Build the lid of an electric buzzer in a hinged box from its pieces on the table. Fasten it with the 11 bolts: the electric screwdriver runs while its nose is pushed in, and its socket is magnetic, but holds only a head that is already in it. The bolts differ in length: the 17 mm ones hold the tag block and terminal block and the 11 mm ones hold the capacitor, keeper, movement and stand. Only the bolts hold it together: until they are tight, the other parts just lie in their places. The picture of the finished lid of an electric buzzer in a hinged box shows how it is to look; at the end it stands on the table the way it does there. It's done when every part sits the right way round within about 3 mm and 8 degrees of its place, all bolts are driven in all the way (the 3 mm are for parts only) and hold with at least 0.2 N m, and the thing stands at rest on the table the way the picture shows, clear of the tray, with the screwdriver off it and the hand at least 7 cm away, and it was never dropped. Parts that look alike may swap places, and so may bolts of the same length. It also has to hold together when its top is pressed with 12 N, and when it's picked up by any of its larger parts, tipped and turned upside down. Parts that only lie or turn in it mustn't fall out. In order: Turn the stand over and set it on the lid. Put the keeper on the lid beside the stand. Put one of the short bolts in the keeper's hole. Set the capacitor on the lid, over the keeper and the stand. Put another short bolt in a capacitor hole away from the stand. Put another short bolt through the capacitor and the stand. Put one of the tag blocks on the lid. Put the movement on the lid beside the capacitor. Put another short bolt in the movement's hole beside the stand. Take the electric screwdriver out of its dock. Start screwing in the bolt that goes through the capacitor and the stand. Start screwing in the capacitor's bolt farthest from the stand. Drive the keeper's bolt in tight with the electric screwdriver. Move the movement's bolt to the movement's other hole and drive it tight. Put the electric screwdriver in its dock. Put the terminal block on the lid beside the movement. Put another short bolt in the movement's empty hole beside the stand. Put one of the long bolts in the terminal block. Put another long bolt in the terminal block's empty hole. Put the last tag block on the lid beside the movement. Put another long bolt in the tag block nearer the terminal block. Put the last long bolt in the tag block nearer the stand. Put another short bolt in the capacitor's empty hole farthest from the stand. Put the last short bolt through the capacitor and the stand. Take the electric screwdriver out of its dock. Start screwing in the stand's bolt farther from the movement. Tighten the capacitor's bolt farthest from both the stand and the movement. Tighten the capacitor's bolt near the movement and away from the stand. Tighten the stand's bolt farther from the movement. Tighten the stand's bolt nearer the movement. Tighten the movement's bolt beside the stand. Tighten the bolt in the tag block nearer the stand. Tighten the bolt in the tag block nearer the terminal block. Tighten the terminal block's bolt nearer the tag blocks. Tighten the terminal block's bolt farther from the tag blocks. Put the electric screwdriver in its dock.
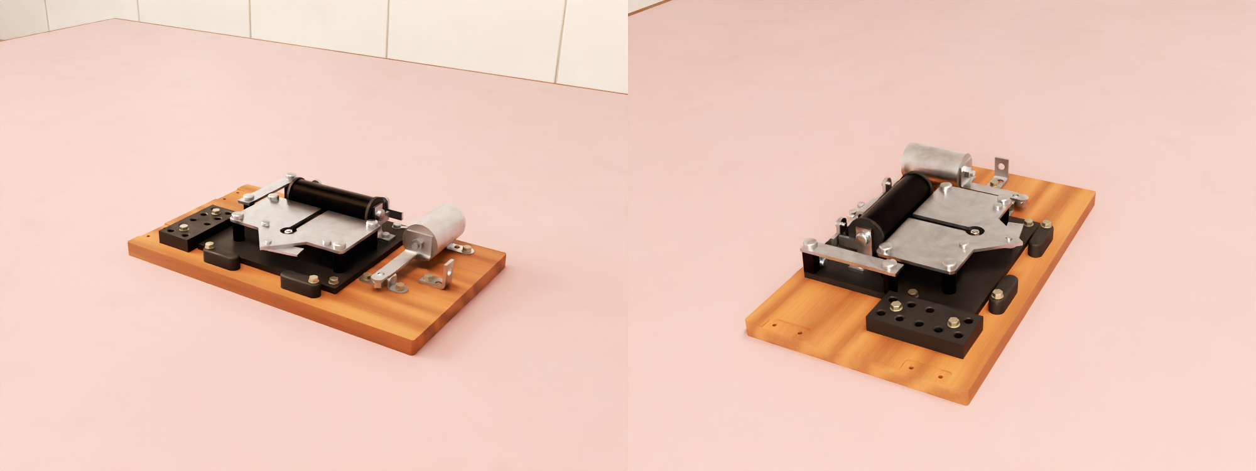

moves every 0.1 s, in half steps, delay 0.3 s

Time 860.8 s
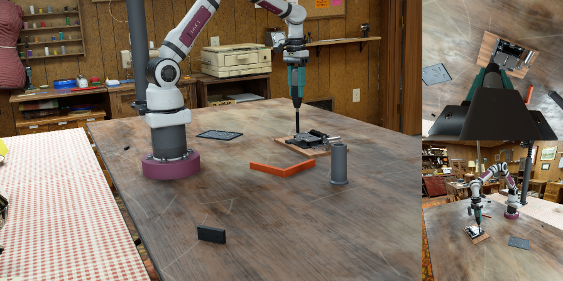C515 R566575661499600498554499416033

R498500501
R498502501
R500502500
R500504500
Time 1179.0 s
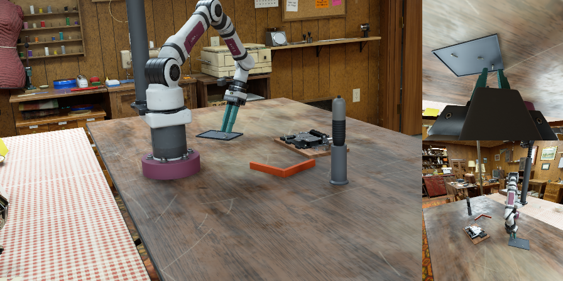C515 R507607691465591476555499417022

R499498498487502522500
R500498500487500517500
R500500500491500512500
R500502500496500508500
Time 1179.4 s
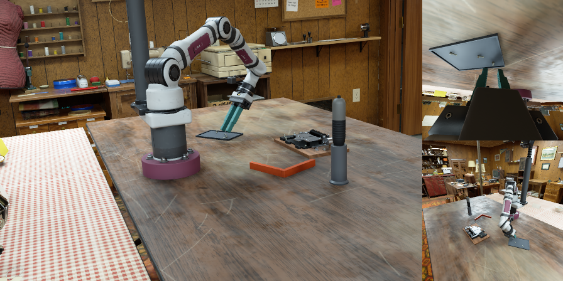C515 R506606691448578465555500417022

R500502500498500504500
R500502500
hold
hold
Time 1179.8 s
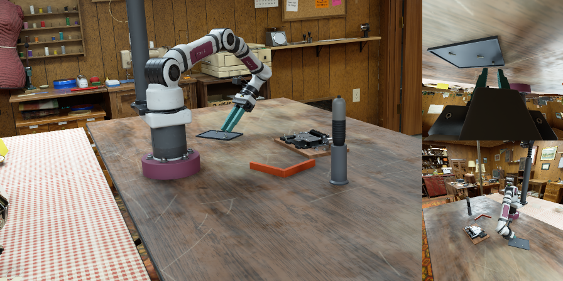C515 R506606691442571461555499417022

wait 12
R500500500498500501488
R500504500
R500508500500498500500
R501514502
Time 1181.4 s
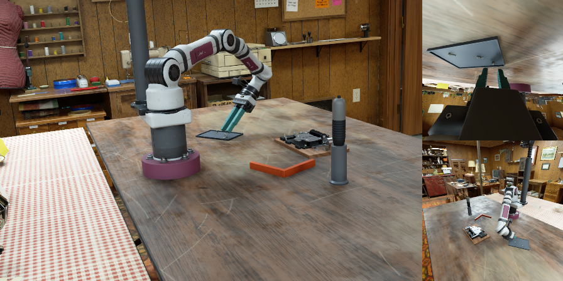C515 R507607691442571461555499417022

R501518502500496500500
R501516502
R500514500
R500510500
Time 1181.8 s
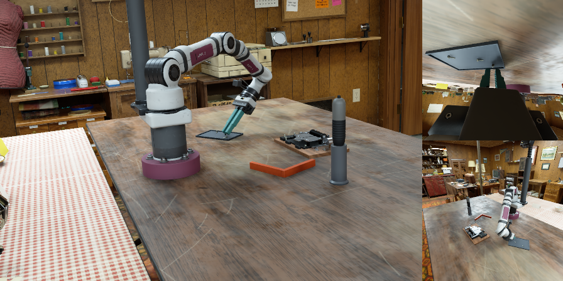C515 R507609691442571460556499417010

R502506499
hold
R500504500
R500504500502500499496
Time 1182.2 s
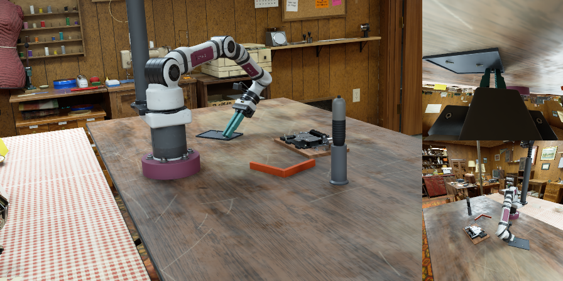C515 R507611691442571459557499418010

hold
hold
hold
hold
R500504500500500500500
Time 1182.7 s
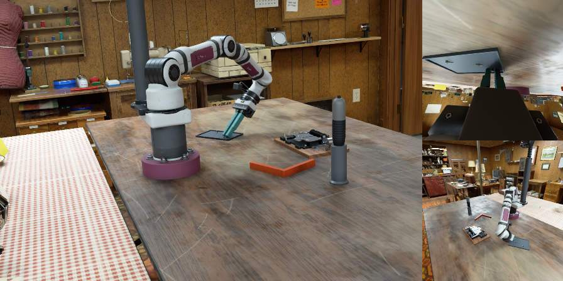C515 R507611691442571459557499418006

hold
hold
hold
hold
hold
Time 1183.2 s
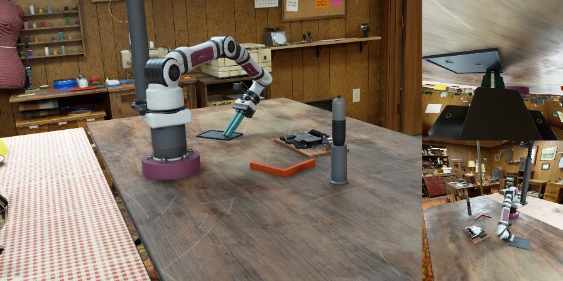C515 R507611691442571459557499418006

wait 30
R500502500
R500496500
R502486496502498499500
R508472491508498497500
R520466480515496497500
R534470465524494495500
R542476456531492492500
R544480458532490489500
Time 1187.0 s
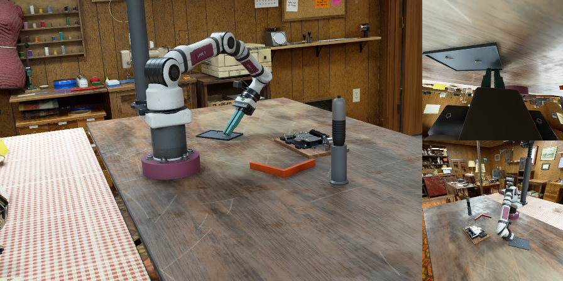C515 R508608690444573461558501418006

R542482459531490487500
R542486459532490486500
R544490458531490485500
R542492459530490483500
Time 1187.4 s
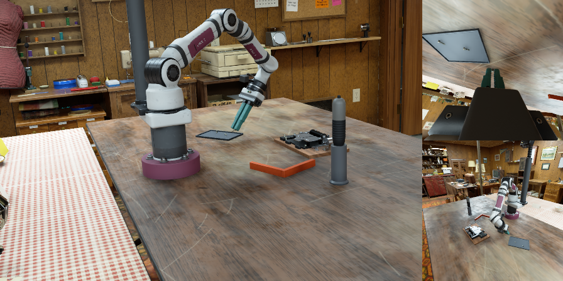C515 R516603681450583474562514423006

R541494458530490483500
R541496458527490483500
R542496459526490481500
R545496460527490480500
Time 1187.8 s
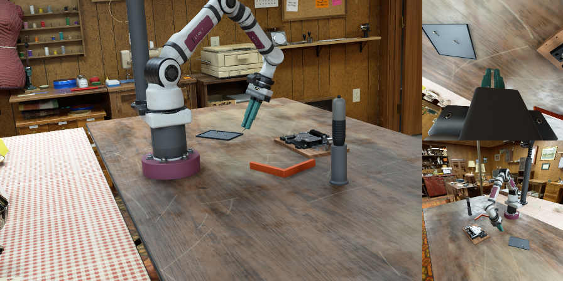C515 R524600672460592493570525433006

R544498458527490480500
R538500457526490478500
R535498457523490478500
R538496460522492479500
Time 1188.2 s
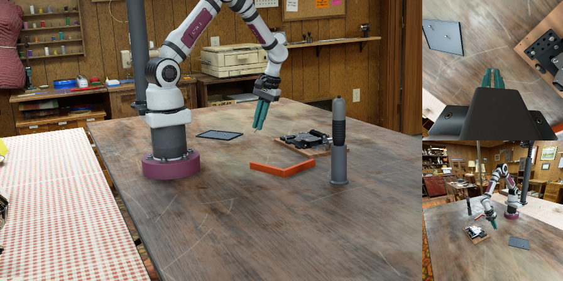C515 R534600663473596511578528444006

R537496463519492479500
R533498464517494480500
R531500467516494481500
R530502470514494482500
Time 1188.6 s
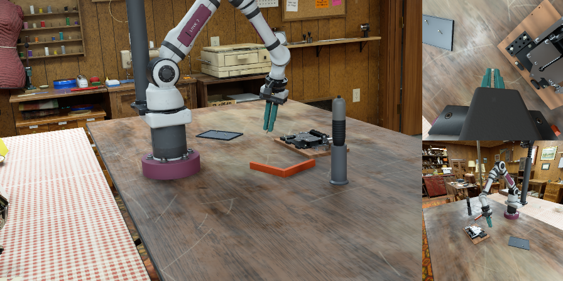C515 R542599654487595528585525455006

R529504471514494482500
R527504470514494482500
R528506467511494482500
R531506467511494482500
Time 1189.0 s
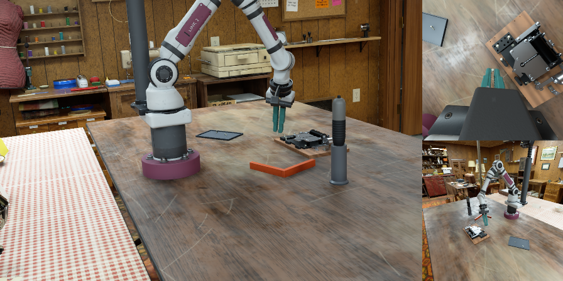C515 R548599647498592539590519461006

R531506467511494482500
R529508469510494480500
R526510471510494483500
R524510475509496486500
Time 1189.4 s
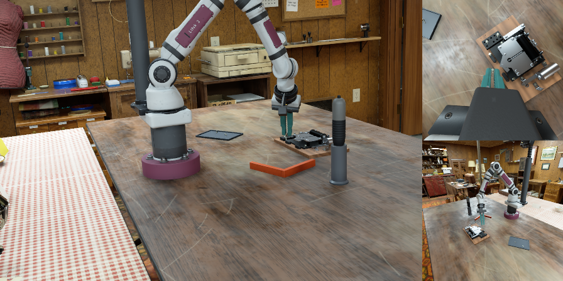C515 R555601639509587549594509467006

R519510481506498488500
R511508487
R504506492500500497500
hold
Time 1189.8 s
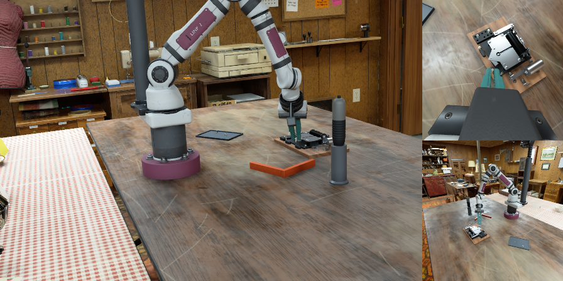C515 R561603633517581557596500472006

hold
hold
hold
hold
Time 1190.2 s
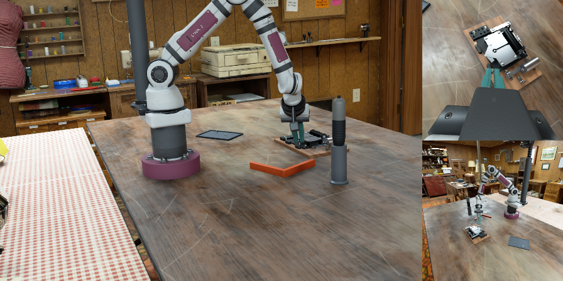C515 R562604631519579558596497472006

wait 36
R501502502
R501504502
R501506502
R501508502
R501506502
R500504500
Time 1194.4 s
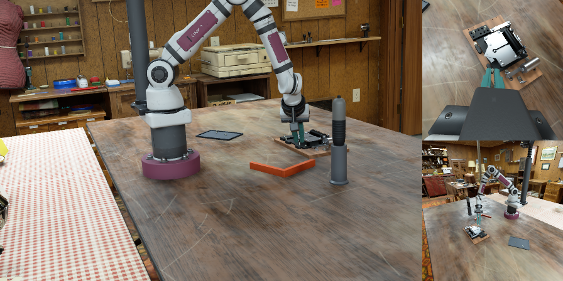C515 R562605631519579558596497472006

hold
hold
hold
hold
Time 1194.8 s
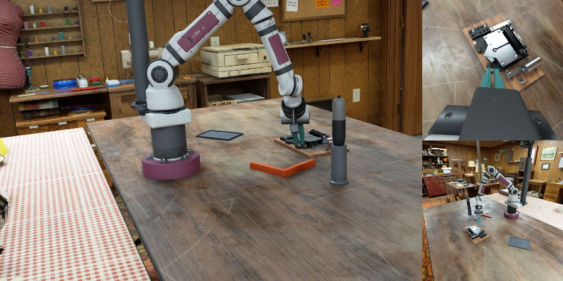C515 R562606632519579558596497472006

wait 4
R500504500
R500508500
R500508500
R500506500
R500506500
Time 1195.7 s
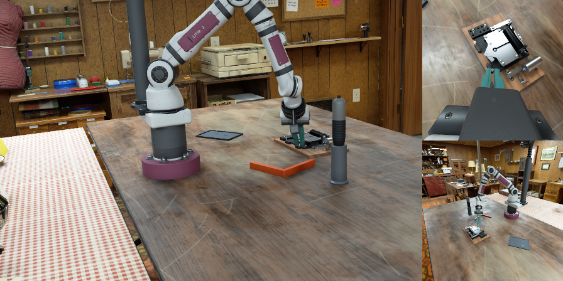C515 R562607632519579558596497472006

hold
hold
hold
R500502500
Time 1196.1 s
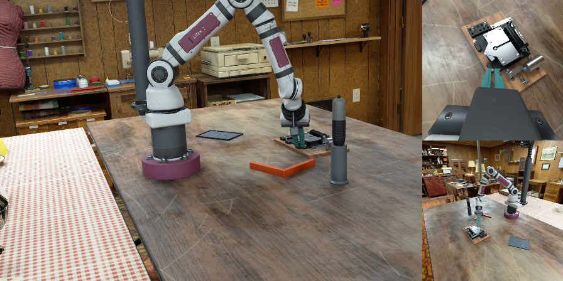C515 R562608632519579558596497472006

hold
hold
hold
hold
R500502500500500500508
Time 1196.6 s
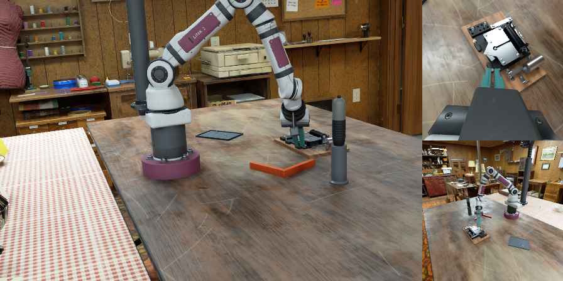C515 R562608632519579558596497472006

hold
hold
hold
hold
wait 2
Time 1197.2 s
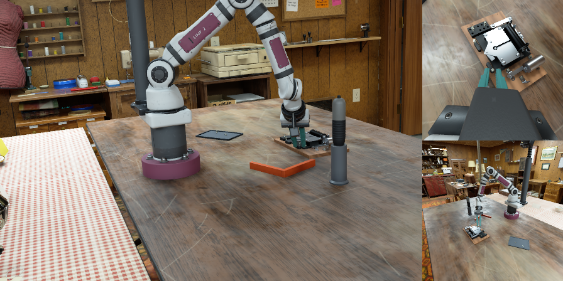C515 R562608632519579558596497472014

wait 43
R500498500
R500496500
R500492500
R498488501
R495482506498498501508
R489478515498494504500
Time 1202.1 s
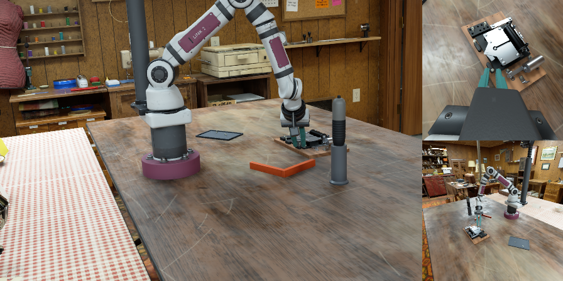C515 R562608631519579558596497472014

R477478529497488510500
R463480544495482514500
R450482557490478517500
R443486567487476519500
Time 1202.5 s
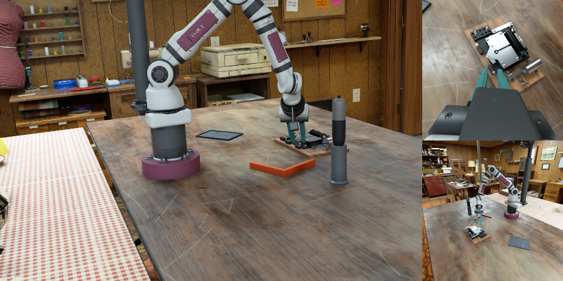C515 R561604633517580557596498474022

R439492572484474519500
R439498572480474517500
R436502572478474514500
R436502572477474509500
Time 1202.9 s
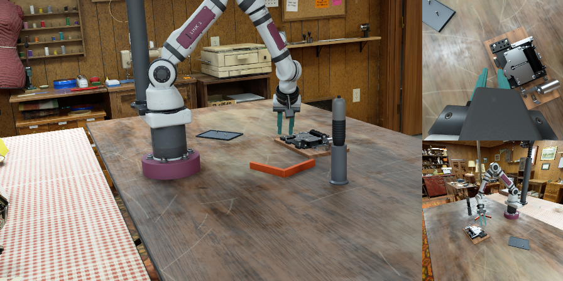C515 R551600645499585553599508488022

R438504571476476505500
R441508568476478501500
R441510568475478496500
R442510573478478491500
